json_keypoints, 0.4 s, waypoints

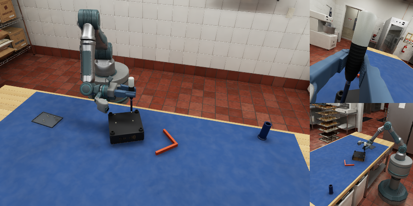R 489 378 214, -10 99 -1, 99 10 0, 26. Base. Camera 1429 695 884, -79 -17 -59, -23 97 3
{"arm": {"points": [501.1, 258.5, 216.1, 465.8, 375.5, 214.3, 511.7, 380.3, 214.3]}, "base": [0.0, 0.0, 0.000]}

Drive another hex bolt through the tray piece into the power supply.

{"arm": {"points": [500.9, 258.0, 213.6, 478.6, 376.3, 211.6, 498.5, 378.4, 211.5]}, "base": [0.0, -0.1, 0.000]}
